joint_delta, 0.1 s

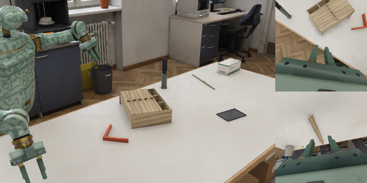R joints 84 66 -69 57 88 -76 51, 601 -657 152, 40 -30 -87, 60 80 0, 45. L joints 101 58 -68 124 114 -118 83, 510 249 296, 50 0 -87, -29 -94 -17, 22. Torso joints 251. Base. Camera 1109 -1347 834, -19 89 -41, 98 21 0

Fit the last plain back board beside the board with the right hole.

R500500500501500499501500 L499501500500500501499500 B489480507
